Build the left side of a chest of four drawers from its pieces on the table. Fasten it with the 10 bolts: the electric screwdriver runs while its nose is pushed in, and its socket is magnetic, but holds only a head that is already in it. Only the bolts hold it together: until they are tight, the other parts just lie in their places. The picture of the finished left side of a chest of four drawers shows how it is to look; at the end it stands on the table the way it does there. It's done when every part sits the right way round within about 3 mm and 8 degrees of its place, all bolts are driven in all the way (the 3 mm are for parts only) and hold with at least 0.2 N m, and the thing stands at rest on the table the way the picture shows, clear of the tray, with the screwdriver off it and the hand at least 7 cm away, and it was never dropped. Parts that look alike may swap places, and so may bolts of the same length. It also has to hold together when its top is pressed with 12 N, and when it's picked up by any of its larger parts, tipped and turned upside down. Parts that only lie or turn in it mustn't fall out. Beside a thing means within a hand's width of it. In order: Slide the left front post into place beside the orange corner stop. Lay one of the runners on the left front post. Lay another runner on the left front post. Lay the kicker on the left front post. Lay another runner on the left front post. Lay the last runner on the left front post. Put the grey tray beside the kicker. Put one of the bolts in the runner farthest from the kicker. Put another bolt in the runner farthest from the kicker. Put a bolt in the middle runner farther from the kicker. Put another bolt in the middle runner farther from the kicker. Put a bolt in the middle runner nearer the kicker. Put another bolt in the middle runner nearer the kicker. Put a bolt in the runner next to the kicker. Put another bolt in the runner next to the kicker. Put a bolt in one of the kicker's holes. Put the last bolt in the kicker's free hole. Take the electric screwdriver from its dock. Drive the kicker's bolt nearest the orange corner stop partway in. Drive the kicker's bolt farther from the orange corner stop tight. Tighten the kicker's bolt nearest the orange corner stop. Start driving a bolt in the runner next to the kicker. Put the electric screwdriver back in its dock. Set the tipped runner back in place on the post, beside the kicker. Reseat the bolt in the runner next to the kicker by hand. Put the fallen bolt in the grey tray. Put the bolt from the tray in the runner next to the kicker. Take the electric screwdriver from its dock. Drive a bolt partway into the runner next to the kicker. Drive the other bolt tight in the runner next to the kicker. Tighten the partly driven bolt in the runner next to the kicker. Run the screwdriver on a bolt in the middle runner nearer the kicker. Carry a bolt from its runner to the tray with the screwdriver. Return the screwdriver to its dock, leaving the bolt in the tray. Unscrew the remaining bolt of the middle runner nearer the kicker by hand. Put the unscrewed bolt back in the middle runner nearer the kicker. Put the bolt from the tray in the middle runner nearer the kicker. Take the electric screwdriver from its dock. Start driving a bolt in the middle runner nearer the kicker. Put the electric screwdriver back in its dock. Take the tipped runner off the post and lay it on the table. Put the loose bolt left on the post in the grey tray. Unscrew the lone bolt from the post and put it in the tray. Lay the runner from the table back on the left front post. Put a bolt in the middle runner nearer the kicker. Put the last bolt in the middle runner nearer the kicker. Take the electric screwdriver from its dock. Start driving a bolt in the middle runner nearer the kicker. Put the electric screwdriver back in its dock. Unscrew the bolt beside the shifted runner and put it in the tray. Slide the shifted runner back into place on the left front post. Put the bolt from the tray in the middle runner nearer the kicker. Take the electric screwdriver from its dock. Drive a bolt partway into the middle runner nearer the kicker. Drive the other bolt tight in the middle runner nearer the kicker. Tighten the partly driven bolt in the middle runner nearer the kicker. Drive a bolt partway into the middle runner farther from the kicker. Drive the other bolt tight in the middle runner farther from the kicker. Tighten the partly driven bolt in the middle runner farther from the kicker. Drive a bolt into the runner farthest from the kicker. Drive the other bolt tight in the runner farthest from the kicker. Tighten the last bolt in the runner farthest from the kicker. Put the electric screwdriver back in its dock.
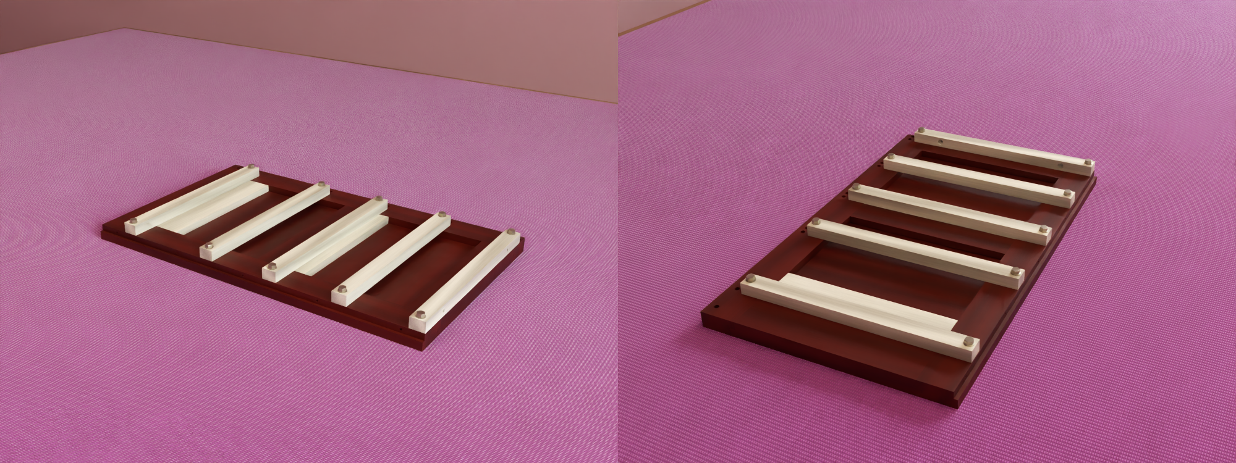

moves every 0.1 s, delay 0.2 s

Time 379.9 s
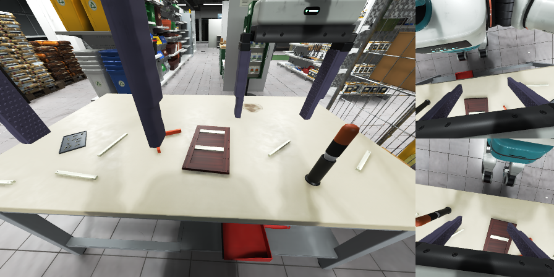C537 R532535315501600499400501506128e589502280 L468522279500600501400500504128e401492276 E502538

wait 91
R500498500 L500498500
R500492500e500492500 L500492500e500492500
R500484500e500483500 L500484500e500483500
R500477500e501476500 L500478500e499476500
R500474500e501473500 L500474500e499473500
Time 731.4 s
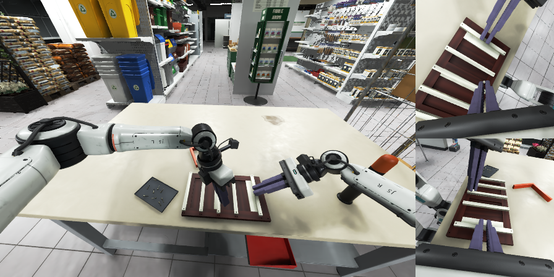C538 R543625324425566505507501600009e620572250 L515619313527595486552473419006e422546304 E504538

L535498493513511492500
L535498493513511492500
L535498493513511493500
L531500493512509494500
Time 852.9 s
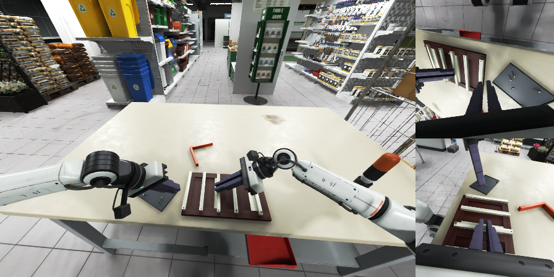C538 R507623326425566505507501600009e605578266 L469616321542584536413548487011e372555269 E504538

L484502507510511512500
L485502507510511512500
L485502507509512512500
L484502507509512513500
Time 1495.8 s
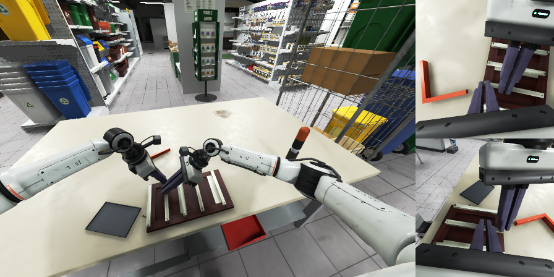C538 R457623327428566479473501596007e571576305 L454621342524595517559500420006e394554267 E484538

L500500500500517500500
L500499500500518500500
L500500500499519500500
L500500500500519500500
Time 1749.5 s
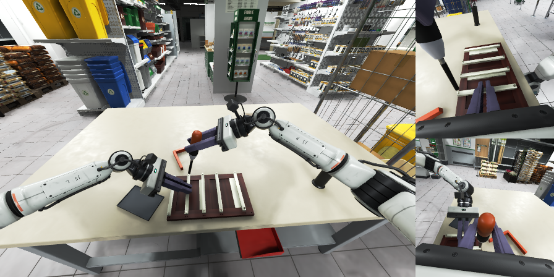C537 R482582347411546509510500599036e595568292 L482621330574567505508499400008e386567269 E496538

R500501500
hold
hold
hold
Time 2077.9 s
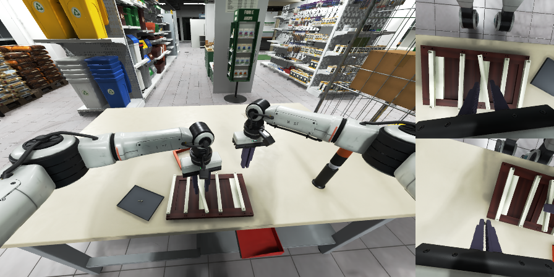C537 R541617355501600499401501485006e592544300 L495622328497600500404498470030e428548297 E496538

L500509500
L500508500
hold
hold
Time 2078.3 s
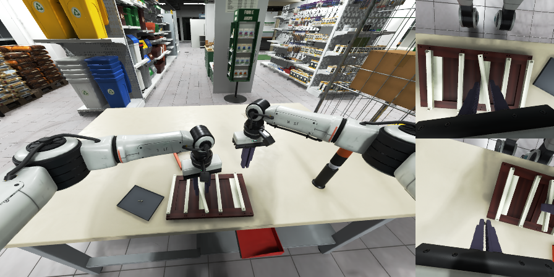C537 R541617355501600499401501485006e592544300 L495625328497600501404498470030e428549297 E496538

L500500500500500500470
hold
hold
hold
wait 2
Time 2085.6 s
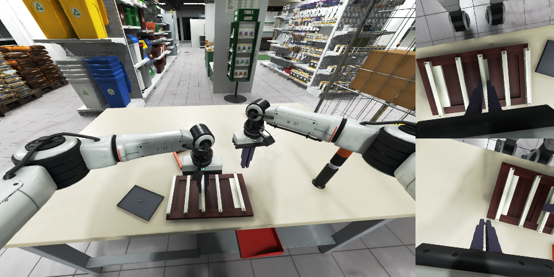C537 R541617355501600499401501485006e592544300 L496624329500600502400500493011e428548297 E496538

L500503500
L500503500
L500503500
hold
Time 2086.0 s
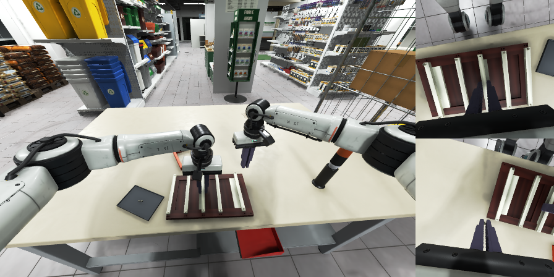C537 R541617355501600499401501485006e592544300 L496625328500600501400500494011e429549297 E496538

L499501500
hold
L500501500
hold
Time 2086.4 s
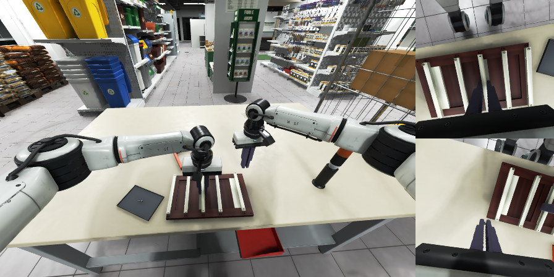C537 R541617355501600499401501485006e592544300 L496626328500600501400500494011e429549297 E496538

L501501500
L500501500
hold
L500502500
L500503500
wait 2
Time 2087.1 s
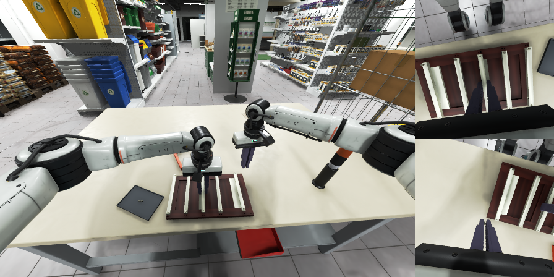C537 R541617355501600499401501485006e592544300 L496626329500600502400500494011e429549297 E496538

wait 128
L500501500
L500501500499500500514
hold
hold
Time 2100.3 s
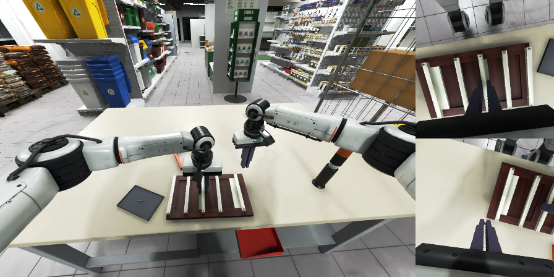C537 R541617355501600499401501485006e592544300 L496626329500600502400500494011e429549297 E496538

hold
L500500500
hold
L500495500
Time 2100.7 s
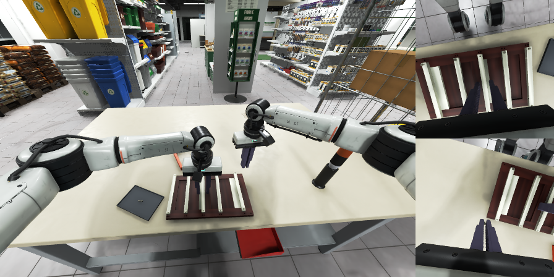C537 R541617355501600499401501485006e592544300 L496626329500600501400500494025e429549297 E496538

L500487500500499499500
L500483500500496497483
L500486500500491495500
L501491500499487493500
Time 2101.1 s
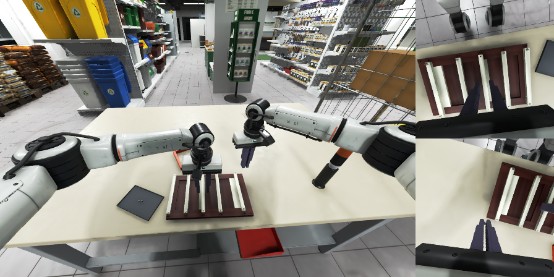C537 R541617355501600499401501485006e592544300 L496622328501600501400501493025e429548297 E496538

L501496500498484492500
L502498500498484491500
L501499499498484491500
L501498500498484491500
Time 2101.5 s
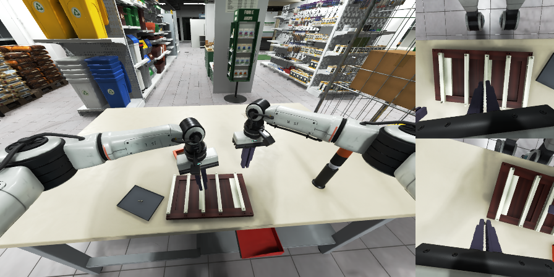C537 R541617355501600499401501485006e592544300 L497619329511599500404511472007e422548296 E496538

L501499500497483491500
R495500500500500501500 L501498500496483491500
R486500499500500503500 L502498500495484491500
R473501497500500506500 L502499500495485491500
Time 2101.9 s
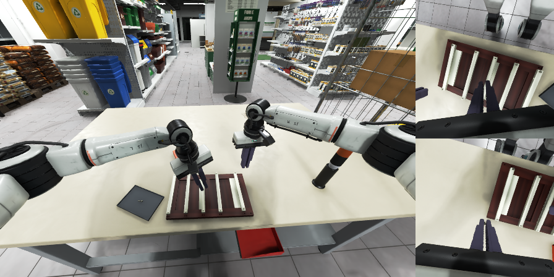C537 R541617355501600499401501485006e592544300 L497618329524597501417522449007e415551293 E496538

R460501496500500509500 L501499500495485491500
R452500495499500510500 L500500500495485491500
R449500496499500511500 L501499501494484491500
R448500495499501512500 L501500500493485491500
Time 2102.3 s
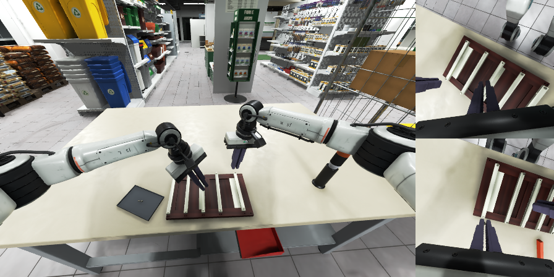C537 R527617353491600499402491485006e589545301 L498617329537593501434527429007e409554290 E496538

R448499495500501512500 L501500500493485490500
R453500496500500511500 L501500499492485490500
R461503497500500509500 L501500500491486491500
R475507498500500506500 L501500500491487491500
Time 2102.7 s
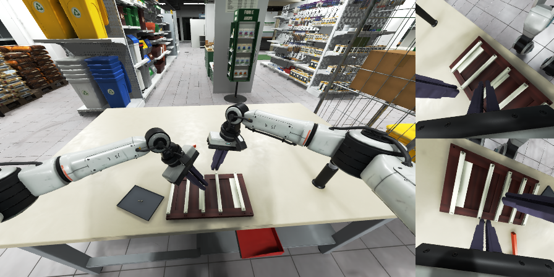C537 R505617351474597498404474486006e581549303 L498617330549587502457526414007e403559286 E496538

R488510499500500503500 L500501500491487491500
R496509500 L500500500491487491500
R500506500 L501501500490487491500
R500504500 L501501499490487490500
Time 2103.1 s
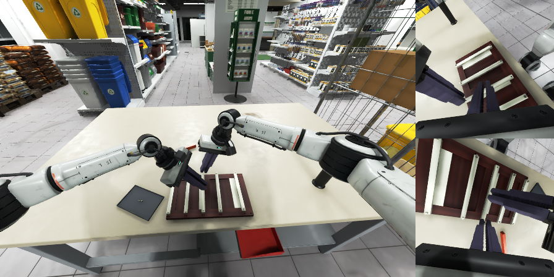C537 R495620351467594497407467486006e576553304 L498617330560580502479518404007e399563282 E496538

R500503500 L500501500490487490500
L500502500491489492500
L500505501493492494500
L501509500496496497500
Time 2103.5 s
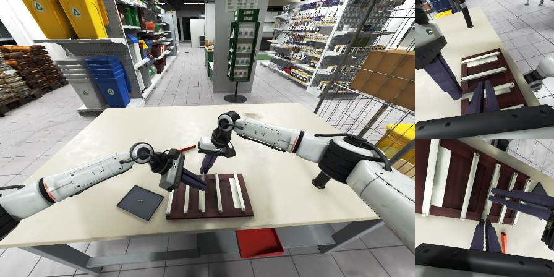C537 R495622351467594497407467486006e576554304 L497617331571571503500504400007e395567277 E496538

L500512500498498498500
L500511500
L500506500
L500505500
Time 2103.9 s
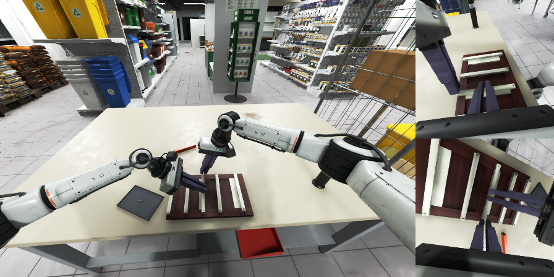C537 R495622351467594497407467486006e576554304 L497621331574567503506498400007e395571275 E496538

L500506499
hold
hold
hold
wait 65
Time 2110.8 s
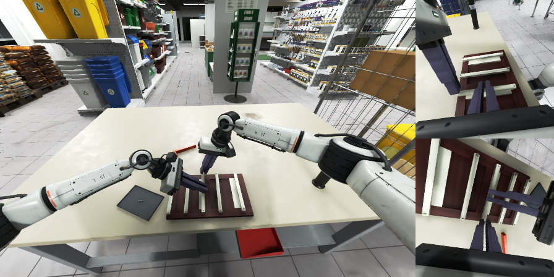C537 R495622351467594497407467486006e576554304 L498621331575567504506499400007e395572275 E496538

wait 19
R500501500
R500503500
R500504500
R500504501
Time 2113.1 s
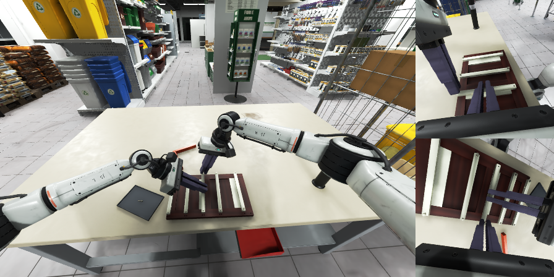C537 R495622351467594497407467486006e576554304 L498621331575567504506499400007e395572275 E496538

R500503501
hold
R500503500
R500503501 L499506499
R501504501
R501504500
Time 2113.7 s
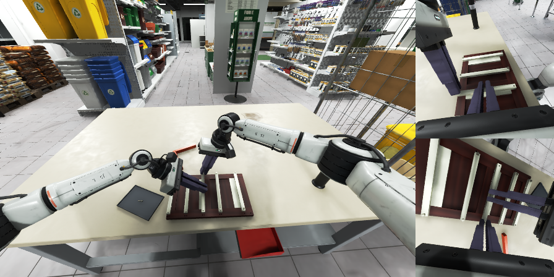C537 R495623351467594497407467486006e576555304 L498621331575567504506499400007e395572275 E496538

hold
R501504500500500498500
R501504501500500496500
R501504501500500493500
R501504500500500489500
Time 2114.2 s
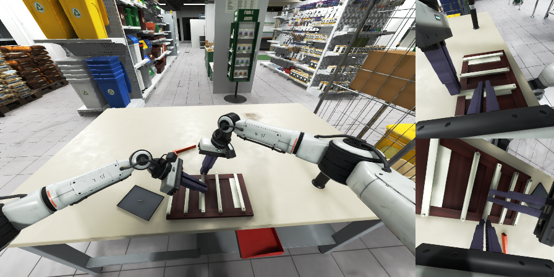C537 R495623351467594498407467486006e576555304 L498621331575567504506499400007e395572275 E496538

R500504500501500487500
R499504500501500486500
R498504500501500486500
R498504500501500487500
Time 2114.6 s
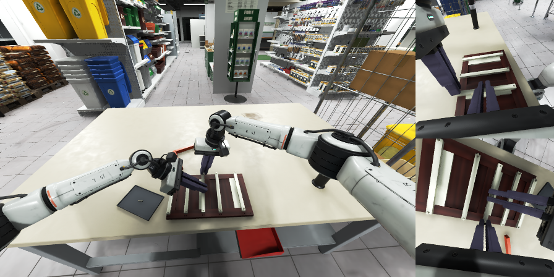C537 R496623351481598498403481486006e568551306 L498621331575567504506499400007e395572275 E496538

R498505500501500491500
R499506500500500495500
R499506500500500498500
hold
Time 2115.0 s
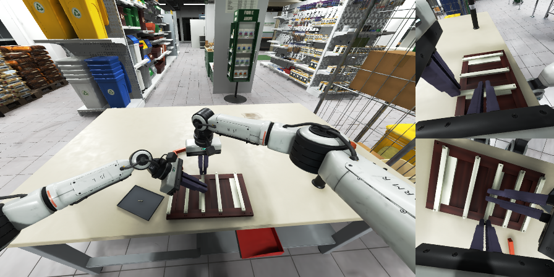C537 R495623351499600499401499486006e556548306 L498621332575567504506499400007e395572275 E496538

R500501501 L500501501500500500500
hold
hold
hold
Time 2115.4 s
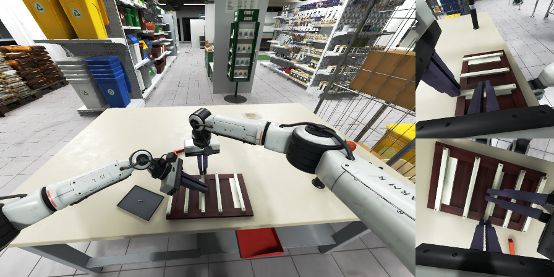C537 R495623351501600499401501486006e555548306 L497621332575566504506499400007e395572275 E496538

hold
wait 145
L499502499
R500500500 L499504499499501502500
R500499500 L499506499
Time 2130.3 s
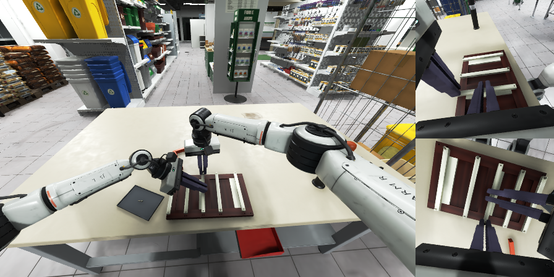C537 R495623351501600499401501486006e555547306 L498621331575566504506499400007e395572275 E496538

R500498500 L499508499
R500496500
R500496501
hold
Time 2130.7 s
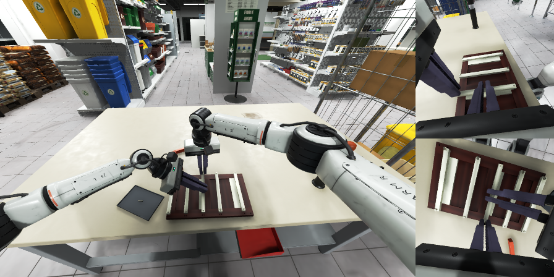C537 R495622351501600500401501486006e555547306 L498621331574567503505499400007e395572275 E496538

hold
hold
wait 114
R501501500499500502500
R502502500498500507500
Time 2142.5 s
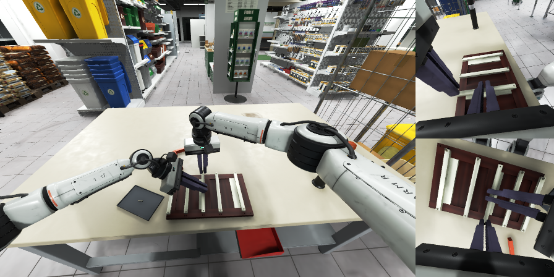C537 R495621351501600500401501486006e555547306 L498621331574567503505499400007e395572275 E496538

R503503500498500510500
R502503500499500507500
R500502500499500503500
R499502500
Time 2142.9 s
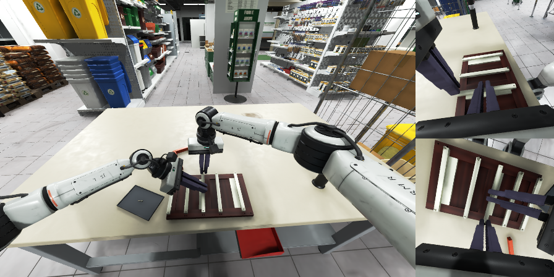C537 R496622351493600498401492486006e561548306 L498621331574567503505499400007e395572275 E496538

hold
R500502501
R499502501
hold
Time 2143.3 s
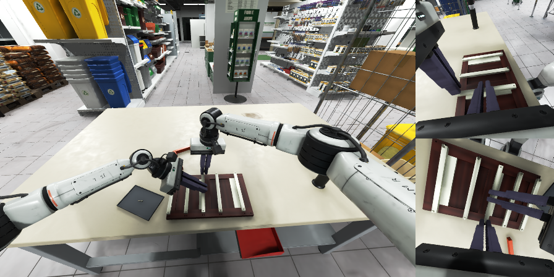C537 R496623351490599497402490486006e563549306 L498621331574567503505499400007e395572275 E496538

R500502501
hold
hold
R501501501
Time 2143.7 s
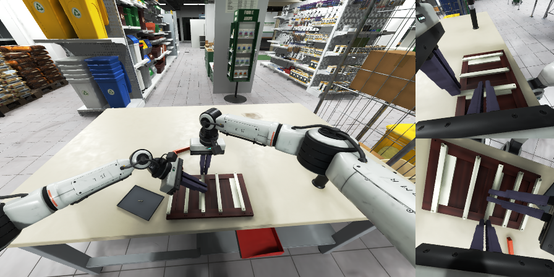C537 R496623351490599497402490486006e562549306 L498621331574567503505499400007e395572275 E496538

hold
R501501500
R501501499501500499500
R501501500501500497500
R500501501500500495500
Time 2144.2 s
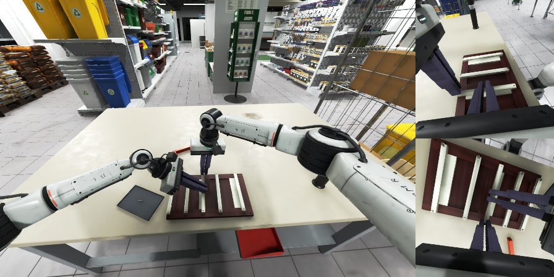C537 R496624351490599497402489486006e562550306 L498621332574567503505499400007e395572275 E496538

R500501501501500492500
R500501500501500492500
R500501500501500495500
hold
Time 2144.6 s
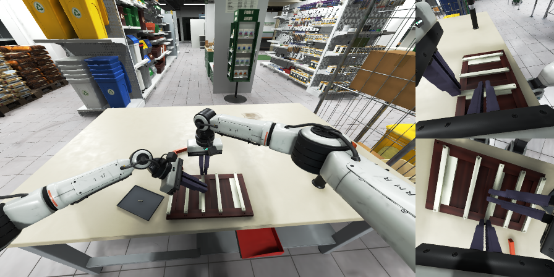C537 R496624351499600499401499485006e558548306 L498621331574567503505499400007e395572275 E496538

hold
hold
hold
hold
hold
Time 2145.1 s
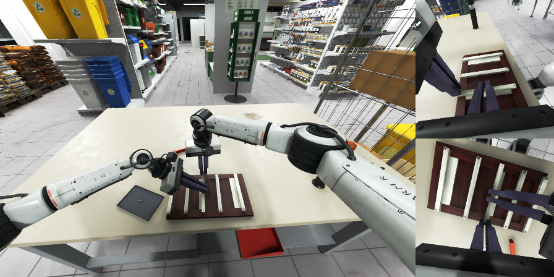C537 R496624351501600500401501486006e556548306 L498621331574567503505499400007e395572275 E496538

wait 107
R500502500
R499502500
hold
R499501500
R498502500
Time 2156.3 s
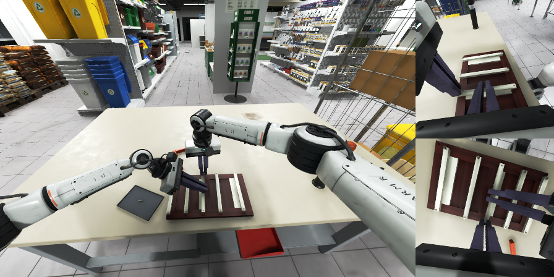C537 R496624351501600500401501486006e556548306 L498621331574567503505499400007e395572275 E496538

hold
hold
R498501500
R498502500
hold
